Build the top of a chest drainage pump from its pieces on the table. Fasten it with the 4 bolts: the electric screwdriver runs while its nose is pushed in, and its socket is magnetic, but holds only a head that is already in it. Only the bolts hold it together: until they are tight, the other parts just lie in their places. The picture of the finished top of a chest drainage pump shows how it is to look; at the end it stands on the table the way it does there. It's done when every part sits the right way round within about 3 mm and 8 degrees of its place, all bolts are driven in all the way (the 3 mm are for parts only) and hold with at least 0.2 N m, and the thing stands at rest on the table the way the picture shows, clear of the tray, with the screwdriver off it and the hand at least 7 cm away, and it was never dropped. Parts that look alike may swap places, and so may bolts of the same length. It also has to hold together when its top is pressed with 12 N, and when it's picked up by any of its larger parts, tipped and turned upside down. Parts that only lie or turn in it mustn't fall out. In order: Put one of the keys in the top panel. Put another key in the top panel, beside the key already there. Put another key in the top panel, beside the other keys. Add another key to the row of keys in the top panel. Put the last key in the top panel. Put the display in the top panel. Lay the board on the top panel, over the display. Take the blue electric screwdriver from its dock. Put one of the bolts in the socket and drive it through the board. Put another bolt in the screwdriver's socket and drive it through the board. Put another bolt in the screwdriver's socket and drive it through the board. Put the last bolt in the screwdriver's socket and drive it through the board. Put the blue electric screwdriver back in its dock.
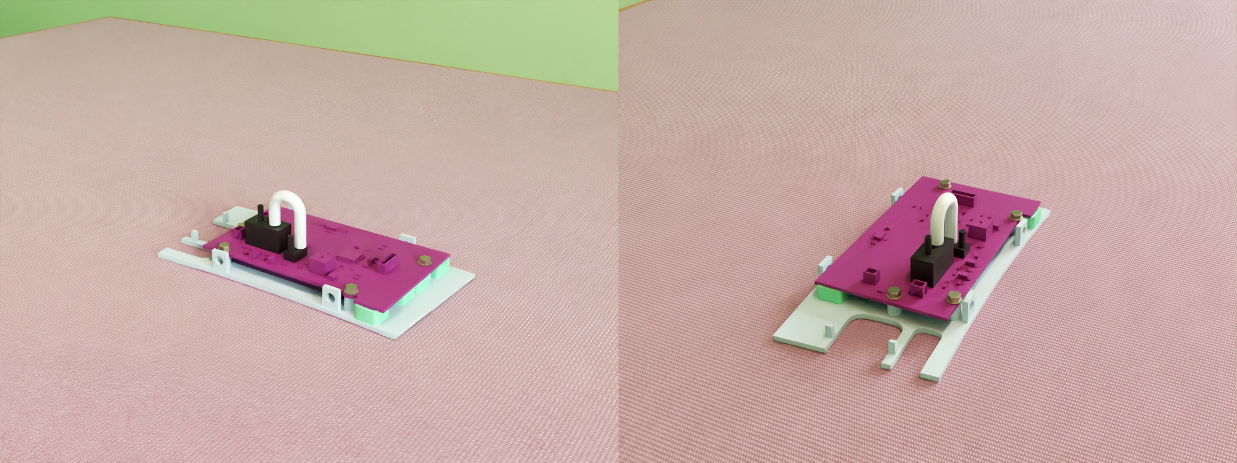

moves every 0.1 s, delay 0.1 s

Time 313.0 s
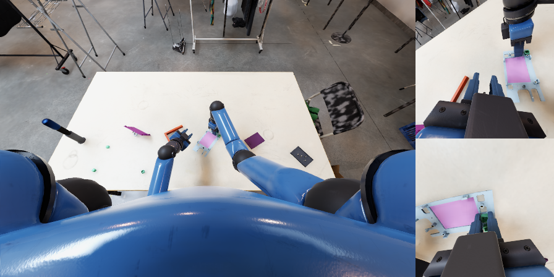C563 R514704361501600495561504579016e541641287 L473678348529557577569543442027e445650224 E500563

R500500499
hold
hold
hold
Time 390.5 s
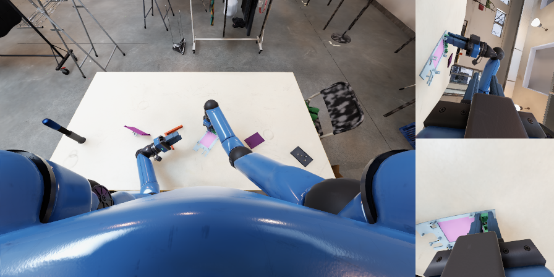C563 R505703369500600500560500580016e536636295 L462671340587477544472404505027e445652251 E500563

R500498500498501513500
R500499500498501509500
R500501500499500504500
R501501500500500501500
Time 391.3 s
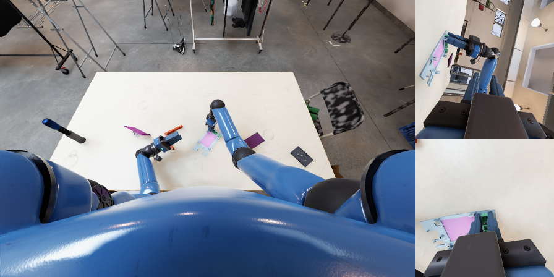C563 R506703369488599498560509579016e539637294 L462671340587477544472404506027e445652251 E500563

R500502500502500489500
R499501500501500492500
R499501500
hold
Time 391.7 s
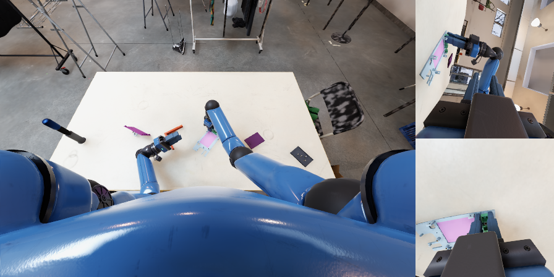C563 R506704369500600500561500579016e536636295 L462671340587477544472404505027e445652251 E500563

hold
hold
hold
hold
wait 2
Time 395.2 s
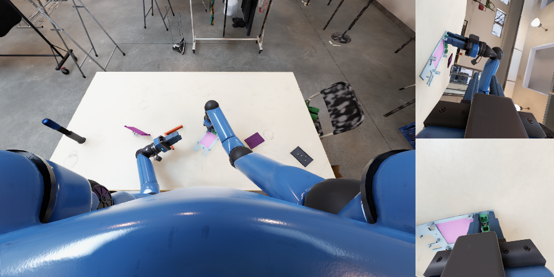C563 R506704369500600500561500579021e536636295 L462671340587477544472404506027e445652251 E500563

R500482500
R499481500
R499486500
R500494500
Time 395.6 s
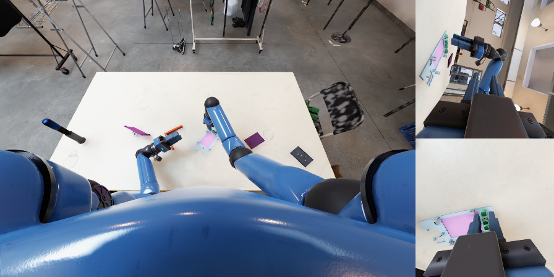C563 R506697369500600501561500579021e536636294 L462671340587477544472404506027e445652251 E500563

hold
R500500500
hold
hold
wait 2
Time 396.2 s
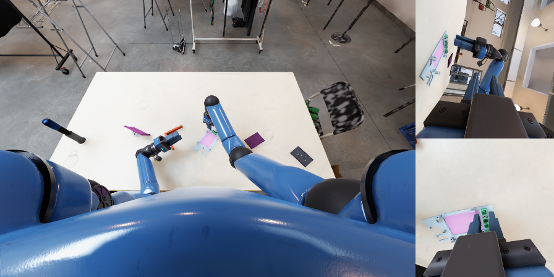C563 R506696369500600500561500579021e536636294 L462671340587477544472404506027e445652251 E500563

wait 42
B499500500
B491501500
B478502500
B469502500
B473502500
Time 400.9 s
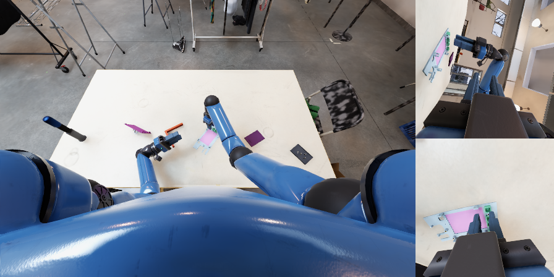C563 R506697368500600500561500579021e536636293 L462672339587478544472404506027e445652249 E500563

B486501500
hold
hold
hold
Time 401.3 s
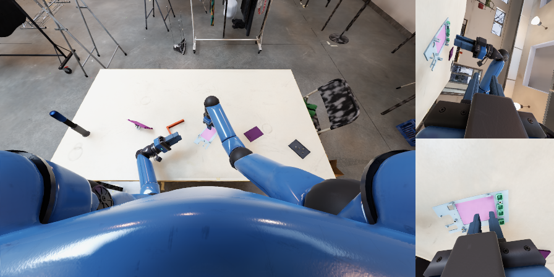C563 R506696369500600501561500579021e536637294 L462671340587478544472404506027e445652251 E500563

hold
hold
hold
hold
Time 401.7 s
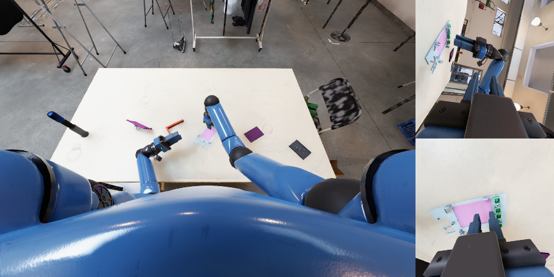C563 R506696370500600501561500579021e536636296 L462671341587477544472404505027e445652252 E500563

hold
hold
hold
hold
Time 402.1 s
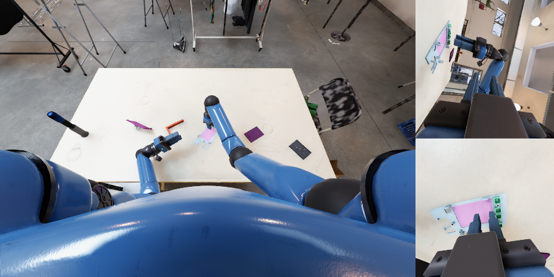C563 R506696369500600500561500579021e536636294 L462672340587478544472404506027e445652250 E500563

hold
hold
hold
hold
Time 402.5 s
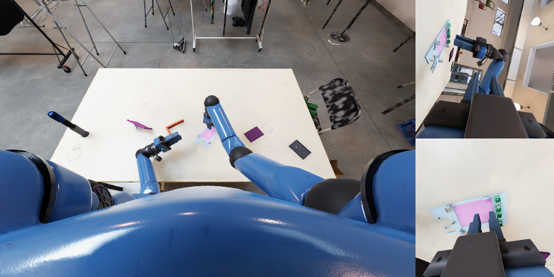C563 R506696369500600500561500579021e536636295 L462671340587477544472404505027e445652251 E500563

hold
hold
hold
hold
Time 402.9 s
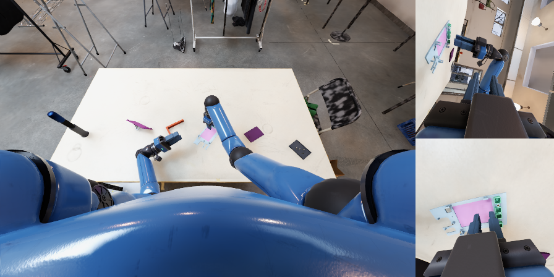C563 R506696369500600500561500579021e536636295 L462671340587477544472404505027e445652251 E500563

hold
hold
hold
hold
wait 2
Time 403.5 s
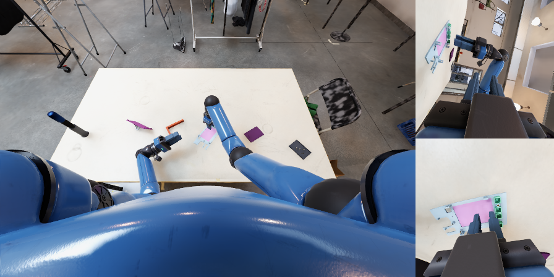C563 R506696369500600500561500579021e536636294 L462671340587477544472404506027e445652251 E500563

hold
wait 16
R503498503501501500500 L498501498498501501500
R507496508503502501500 L495503496495503503500
R516492517506504502500 L490505493489505507500
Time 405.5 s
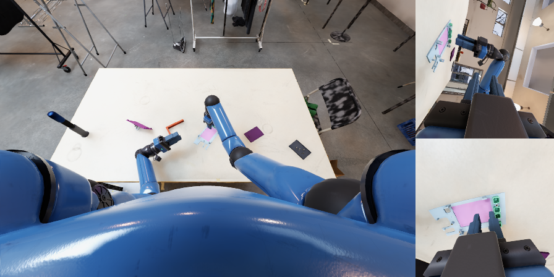C563 R507695371499600503562498578021e537637295 L461672339588481543474404510027e445652251 E500563

R525489526508506503500 L486508490483507512500
R531486534510507503500 L482511487479507514500
R534486538512508503500 L480512485477506516500
R535486539512508503500 L479512485476503517500
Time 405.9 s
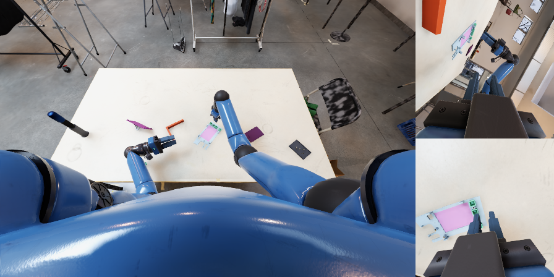C563 R520690385496598518570491571021e543636297 L453677334593511535496409540027e444652251 E500563

R534485539512508503500 L478512486475500517500
R532485538513508502500 L477512489476497518500
R530486535512508502500 L475512492477494518500
R523488527509506501500 L474513494478491518500
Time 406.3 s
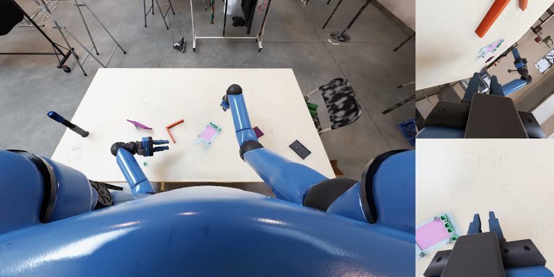C563 R534684402495593536579482559021e548634302 L442682329584547528515431571027e443652251 E500563

R514492517506504500500 L474513494479488519500
R507496508503502500500 L474511492481486519500
L474510489482484518500
L474509488482483518500
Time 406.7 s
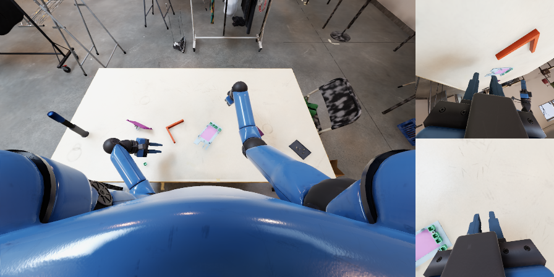C563 R538681407496591541581479555021e549632303 L429688324557579524510465593027e445652249 E500563

L475508487482483518500
R500500500 L477507484483482517500
L479507482483480516500
L480507481484479516500
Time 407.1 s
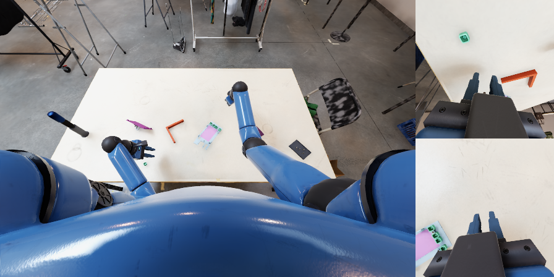C563 R538682407496591541581479555021e549632303 L420690318532594515490488599027e447653247 E500563

L480506481486479516500
L481506483488479516500
L482505486491480515500
L486504490494485511500
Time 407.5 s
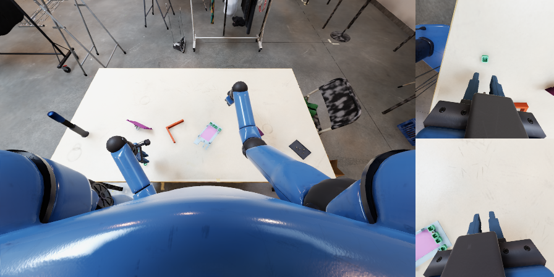C563 R538682407496591541581479555021e549632303 L411693310506600503460500592027e449652243 E500563

L491503495496490507500
L495502498498495504500
L498500499500498502500
hold
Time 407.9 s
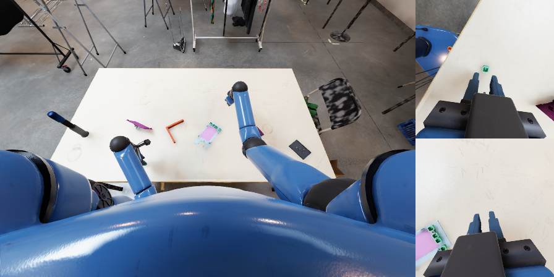C563 R538682407496591541581479555021e549632303 L409694309499600499451500587027e450652243 E500563

hold
L500500500
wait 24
L500500500
L500505500500502500500
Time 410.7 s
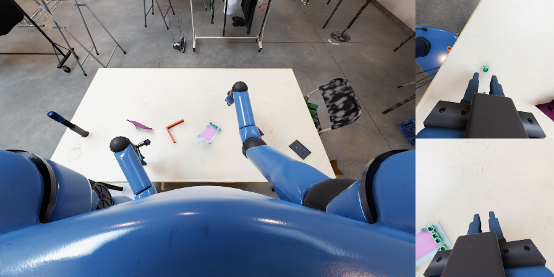C563 R538682407496591541581479555021e549632303 L409694309499600500451500587027e450652243 E500563

L501512501500505500500
L501518502500506500500
L501520502500505500500
L501517501500503500500
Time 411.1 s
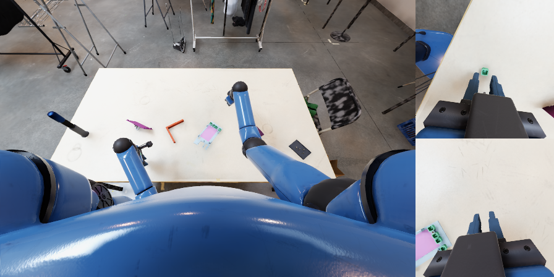C563 R538682407496591541581479555021e549632303 L409701309499600499458500591027e450652242 E500563

L500512500
L500506500
hold
hold
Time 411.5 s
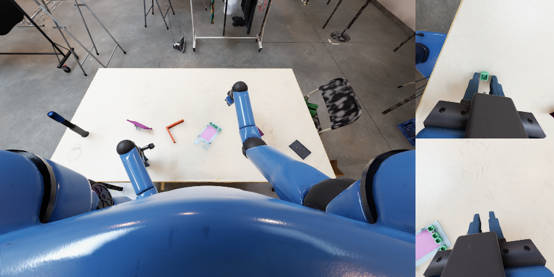C563 R538682407496591541581479555021e549632303 L409704310499600499459500591027e450652242 E500563

L500499499500500500473
hold
L500500500
hold
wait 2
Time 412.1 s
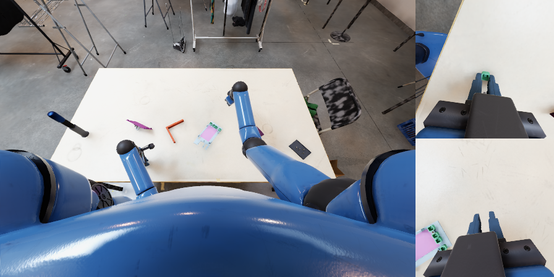C563 R538682407496591541581479555021e549632303 L409704309499600499459500591016e450652242 E500563

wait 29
L500498500
L500495500
L501491500500501500500
L504486502500502500500
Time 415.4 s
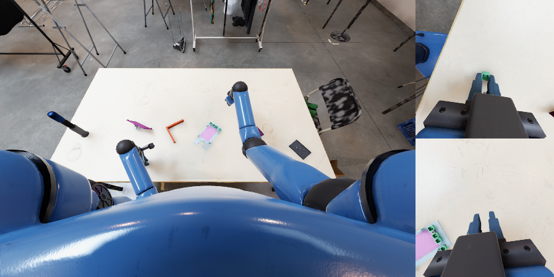C563 R538682407496591541581479555021e549632303 L409703309499600499459500591016e450652242 E500563

L512485506500504500500
L522488511500508500500
L532493516500511500500
L539496521500513499500
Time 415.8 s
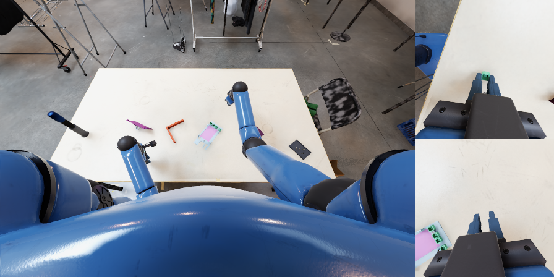C563 R538682407496591541581479555021e549632303 L416697313498600499468500595016e449652242 E500563

L542499523500515499500
L544501523500516499500
L544501522500516499500
L544501522500516499500
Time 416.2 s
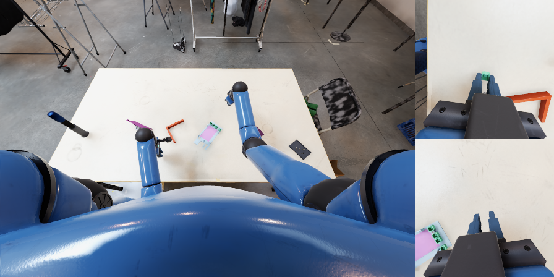C563 R538682407496591541581479555021e549632303 L435697323498600499491500600016e448653247 E500563

L544500522501516499500
L544499523501515500500
L544500523500515500500
L544500523500516499500
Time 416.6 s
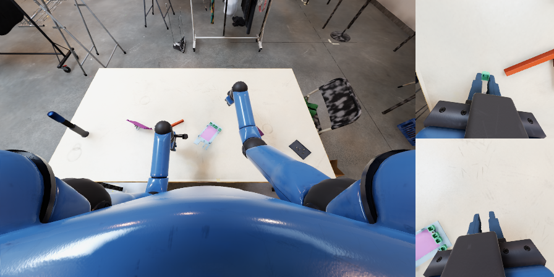C563 R538682407496591541581479555021e549632303 L455697333498600500515500599016e449652257 E500563

L543499524500516499500
L543499524500516499500
L543499523500515499500
L541500521501514500500
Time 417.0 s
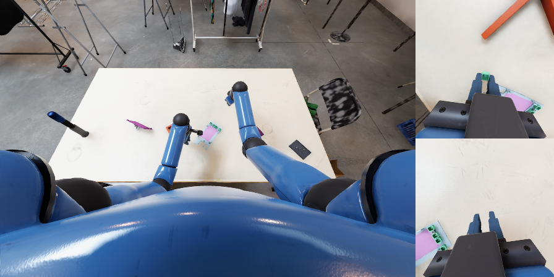C563 R538682407496591541581479555021e549632303 L474697344498600500539501592016e455649269 E500563

L535502518501512500500
L526505513500509499500
L516506508500506499500
L507506503
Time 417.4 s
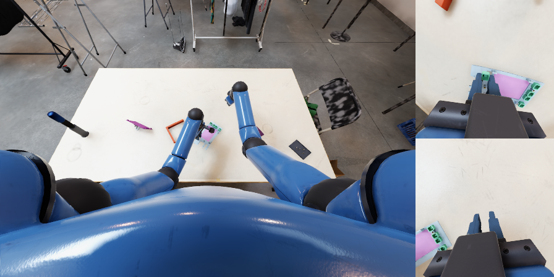C563 R538682407496591541581479555021e549632303 L487699351498600500553501585016e460646277 E500563

L502504501501501500500
hold
hold
hold
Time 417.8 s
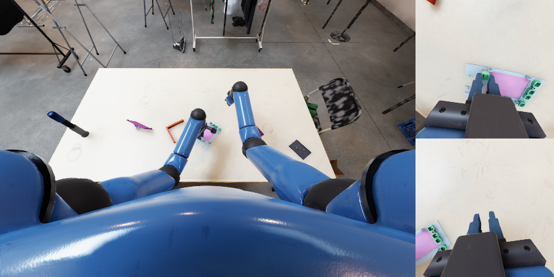C563 R538682407496591541581479555021e549632303 L489700352498600501555500584016e460646277 E500563

hold
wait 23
L500500500499500500500
L500502500494500499500
L500503499489500498500
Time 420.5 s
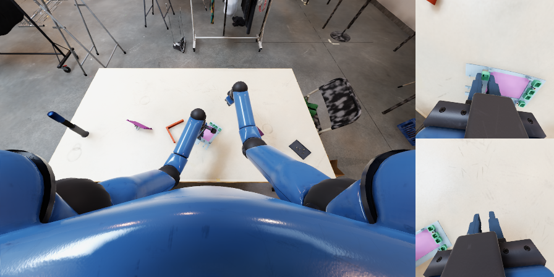C563 R538682407496591541581479555021e549632303 L489701352498600499555501584016e460645279 E500563

L500504500490500498500
L500505500493500499500
L500505500496499500500
L500503500
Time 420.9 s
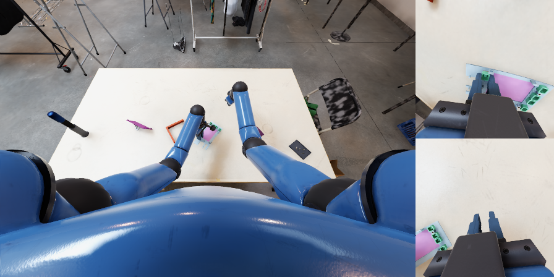C563 R538682407496591541581479555021e549632303 L489703351501599486555512583016e461642285 E500563

L500502501
L500502502
L500501503502500500500
L500500503504500500500
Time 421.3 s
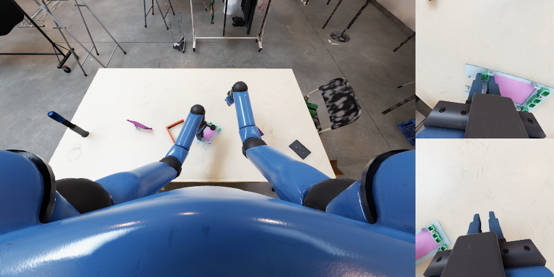C563 R538682407496591541581479555021e549633303 L489704352501599486554512583016e461642286 E500563

L500502500509501501500
L500503499513501502500
L500502498510500502500
hold
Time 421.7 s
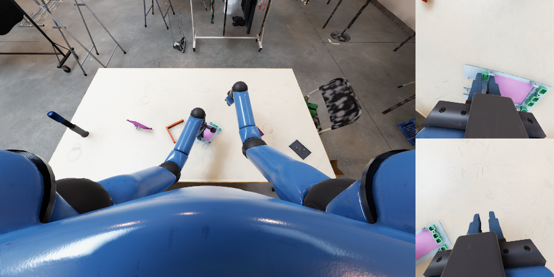C563 R538682407496591541581479555021e549632303 L489704353498600500555501584016e460646278 E500563

hold
hold
hold
hold
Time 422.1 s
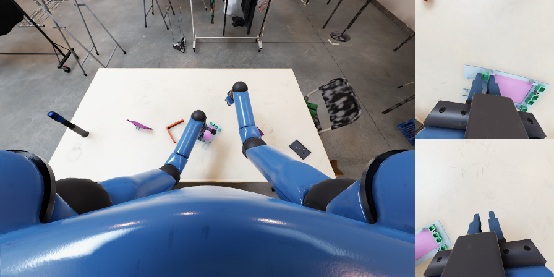C563 R538682407496591541581479555021e549632303 L489704352498600501554500584016e460646278 E500563

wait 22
L500501500500500500514
L500501500500500500504
hold
hold
hold
hold
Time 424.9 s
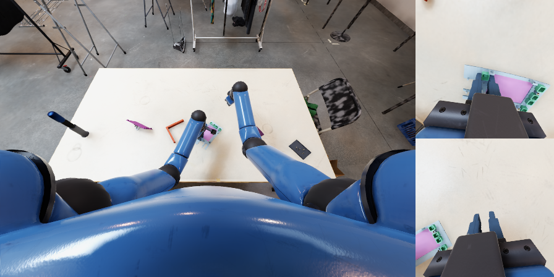C563 R538682407496591541581479555021e549632303 L489704353498600501554500584016e460646278 E500563

hold
hold
L500498500
L500490500
